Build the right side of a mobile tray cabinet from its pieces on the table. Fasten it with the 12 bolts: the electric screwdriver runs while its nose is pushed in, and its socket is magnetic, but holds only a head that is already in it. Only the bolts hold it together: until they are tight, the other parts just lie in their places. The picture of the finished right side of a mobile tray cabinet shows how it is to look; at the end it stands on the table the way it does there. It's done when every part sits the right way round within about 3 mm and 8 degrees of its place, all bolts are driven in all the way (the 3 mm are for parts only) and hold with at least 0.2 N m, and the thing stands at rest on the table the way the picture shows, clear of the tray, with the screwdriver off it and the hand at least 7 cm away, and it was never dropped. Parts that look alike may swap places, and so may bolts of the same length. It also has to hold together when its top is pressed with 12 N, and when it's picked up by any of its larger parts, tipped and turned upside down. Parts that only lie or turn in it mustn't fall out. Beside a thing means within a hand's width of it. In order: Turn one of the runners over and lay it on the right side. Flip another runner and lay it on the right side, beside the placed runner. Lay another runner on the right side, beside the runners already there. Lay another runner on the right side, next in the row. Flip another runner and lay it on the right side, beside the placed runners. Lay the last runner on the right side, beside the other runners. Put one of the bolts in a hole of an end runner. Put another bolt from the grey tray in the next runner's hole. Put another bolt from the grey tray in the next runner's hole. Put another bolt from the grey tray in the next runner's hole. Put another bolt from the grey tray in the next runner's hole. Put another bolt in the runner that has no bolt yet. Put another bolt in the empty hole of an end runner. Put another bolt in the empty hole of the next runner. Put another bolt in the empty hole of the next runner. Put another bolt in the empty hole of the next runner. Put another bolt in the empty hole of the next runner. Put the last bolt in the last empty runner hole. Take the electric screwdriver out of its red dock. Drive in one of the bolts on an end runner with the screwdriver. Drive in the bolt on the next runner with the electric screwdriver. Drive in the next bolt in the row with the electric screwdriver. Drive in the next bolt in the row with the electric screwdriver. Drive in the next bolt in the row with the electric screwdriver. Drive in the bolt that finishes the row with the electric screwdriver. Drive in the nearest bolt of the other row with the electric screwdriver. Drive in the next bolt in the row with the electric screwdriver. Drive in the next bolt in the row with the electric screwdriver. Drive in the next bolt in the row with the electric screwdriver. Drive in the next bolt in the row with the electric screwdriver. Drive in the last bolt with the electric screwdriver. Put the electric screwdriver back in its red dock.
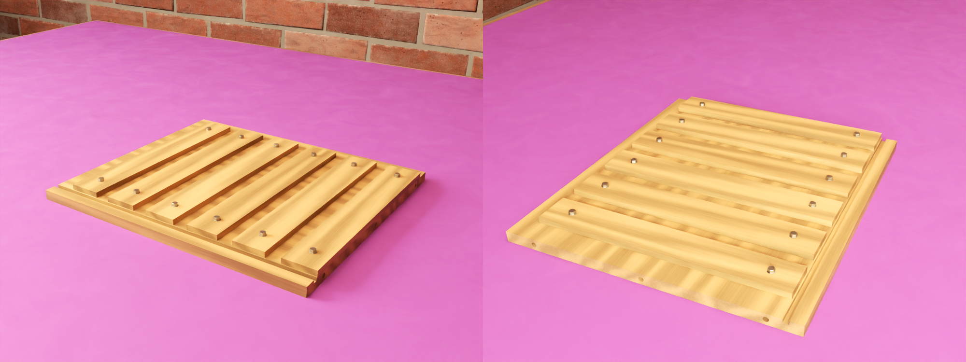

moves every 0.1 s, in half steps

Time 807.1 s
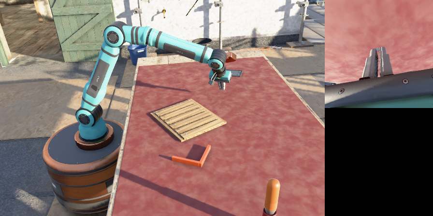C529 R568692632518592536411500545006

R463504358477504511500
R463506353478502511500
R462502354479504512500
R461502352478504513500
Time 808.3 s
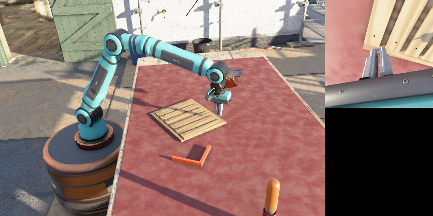C529 R553697569503600505413500549006

R492512479496500502500
hold
R496500497498500501500
hold
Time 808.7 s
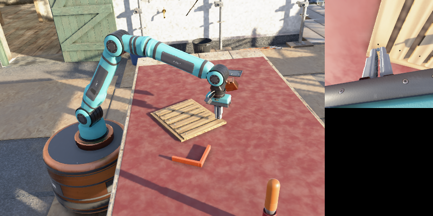C529 R552698567502600504413500550006

R498498501
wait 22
R498498501
R495502498
R493506495
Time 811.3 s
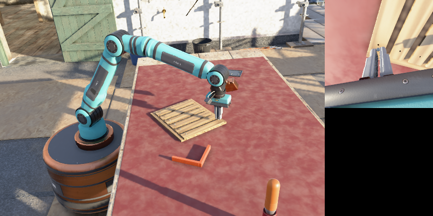C529 R552699566502600504413500550006

R493508495
R496506496
R497506499
R497504499
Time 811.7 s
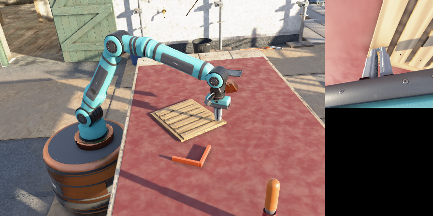C529 R551700565502600504413500550006

R497502499
R496502497496500502500
R497504499488500508500
R500504500478500513500
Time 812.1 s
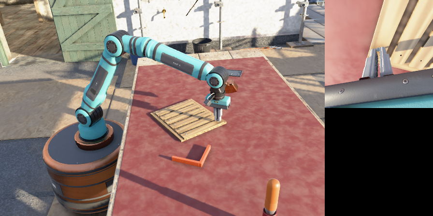C529 R551701565502600503413500550006

R502502504467500519500
R503502505460500522500
R503502505458500523500
R503502505458500523500
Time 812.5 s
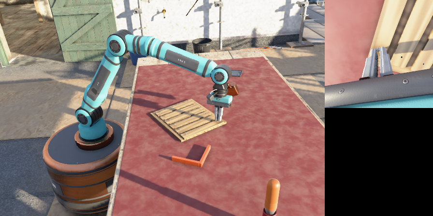C529 R551701565490598484413500550006

R504500504460500522500
R504500503464500518500
R504502503
R501502502487500506500
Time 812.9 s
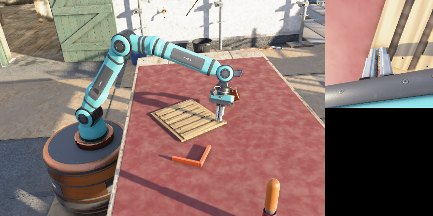C529 R552701566481592466413500550006

hold
hold
hold
hold
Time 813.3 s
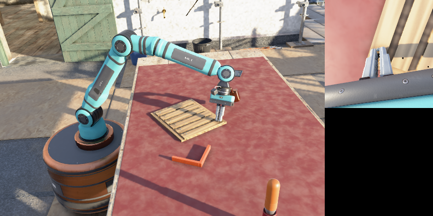C529 R552702566479591463413500550006

hold
hold
hold
hold
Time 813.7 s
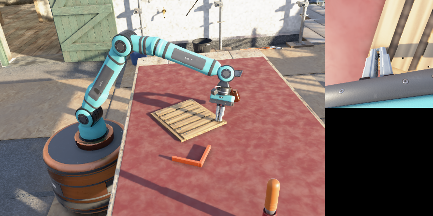C529 R552702566479591463413500550006

hold
hold
hold
hold
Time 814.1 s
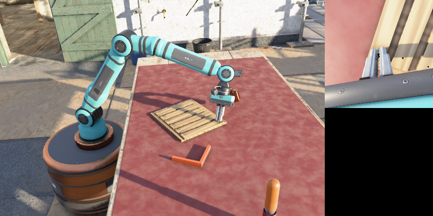C529 R552702566479591463413500550006

hold
hold
hold
hold
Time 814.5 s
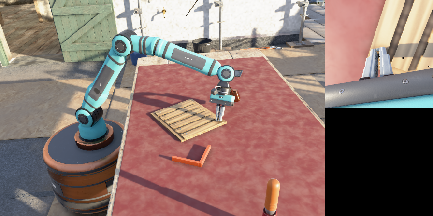C529 R552702566479591463413500550006

hold
hold
hold
hold
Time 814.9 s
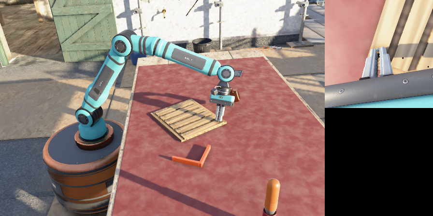C529 R552702566479591463413500550006

hold
hold
hold
hold
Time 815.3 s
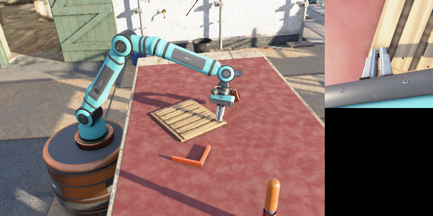C529 R552702566479591463413500550006

hold
hold
hold
hold
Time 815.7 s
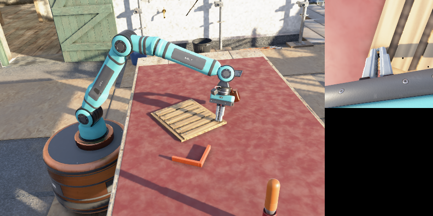C529 R552702566479591463413500550006

hold
hold
hold
hold
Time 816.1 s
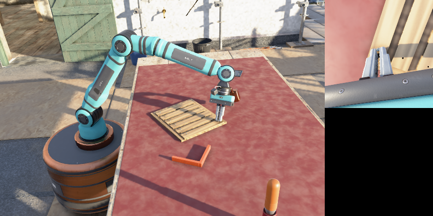C529 R552702566479591463413500550006

hold
hold
hold
hold
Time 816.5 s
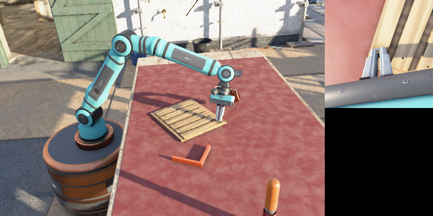C529 R552702566479591463413500550006

hold
hold
R501496502499498498514
R501496502499498498503
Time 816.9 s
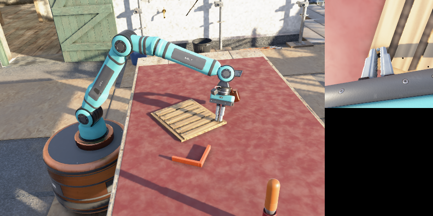C529 R552702566479591463413500550008

R500498500499500498497
hold
hold
hold
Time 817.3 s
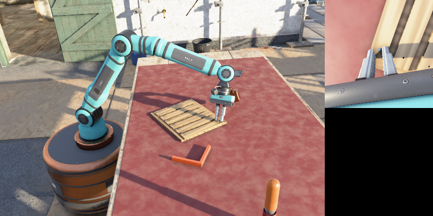C529 R552702566479591463413500550015

R498496501
R500486504
R502472508
R504460512
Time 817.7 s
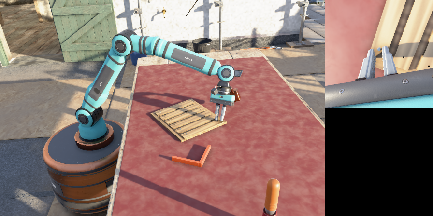C529 R552701566479591463413500550015

R504454513
R503462510
R501472506
hold
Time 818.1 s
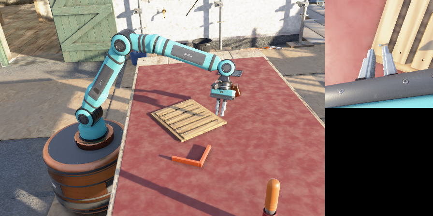C529 R553695568479591463413501550015

hold
hold
hold
hold
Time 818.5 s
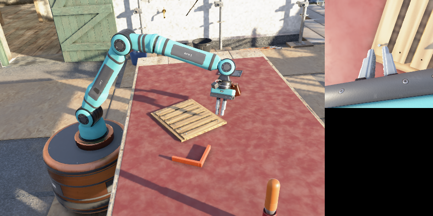C529 R553695568479591463413500550015

hold
hold
hold
hold
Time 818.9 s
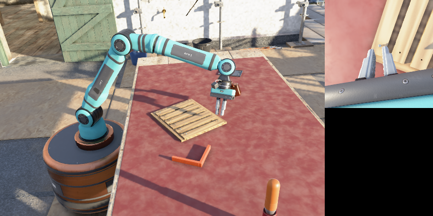C529 R553695568479591463413500550015

hold
hold
hold
hold
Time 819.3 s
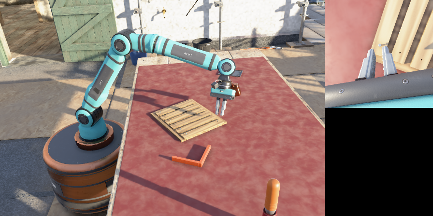C529 R553695568479591463413500550015

hold
hold
hold
hold
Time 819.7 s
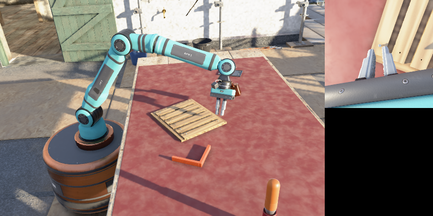C529 R553695568479591463413500550015

hold
hold
hold
hold
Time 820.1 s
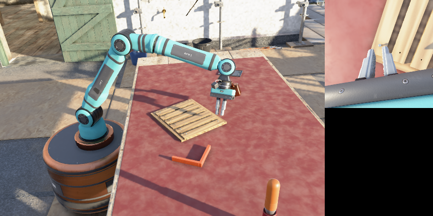C529 R553695568479591463413500550015

hold
hold
hold
hold
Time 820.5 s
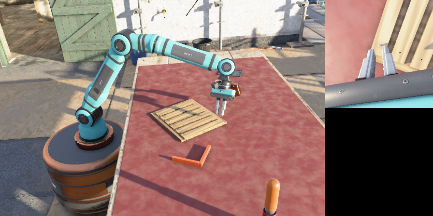C529 R553695568479591463413500550015

hold
hold
hold
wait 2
R500496509500502500500
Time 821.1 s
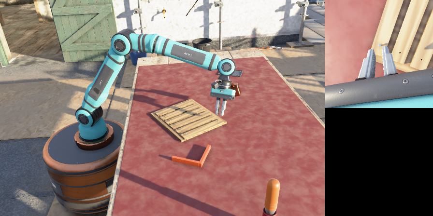C529 R553695568479591463413500550015

R502496517502508499500
R504496536502520499500
R510496556503532496500
R515496571504542496500
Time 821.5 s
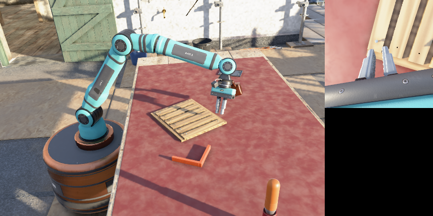C529 R554695572477591466418500557015

R520494582504548496500
R522494585504550496500
R523494587504550496500
R524492589506552495500
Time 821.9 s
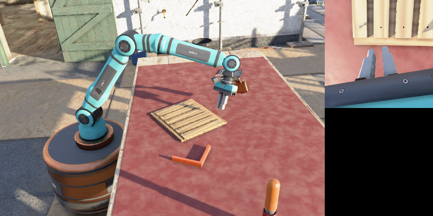C529 R557694584472592474435501576015

R522492590505552493500
R522492590504552494500
R521492592504552494500
R524492593504552494500
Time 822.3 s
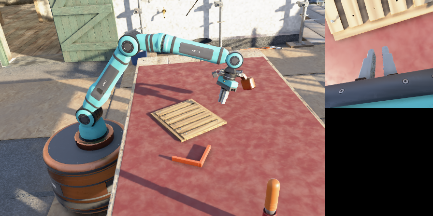C529 R560694596470594483456502590015

R525492588503554492500
R525492586503554492500
R525494588501552493500
R524494589501550493500
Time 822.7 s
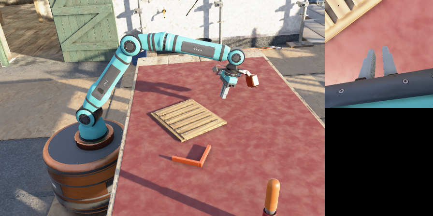C529 R564693611471595494487502599015

R523496587501550493500
R522496585501550493500
R521496583501550493500
R523498582499550494500
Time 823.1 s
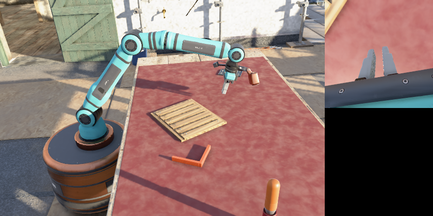C529 R568693624474597502514502599015

R525500582498550492500
R526502585498550492500
R524502584498550492500
R524498584497550495500
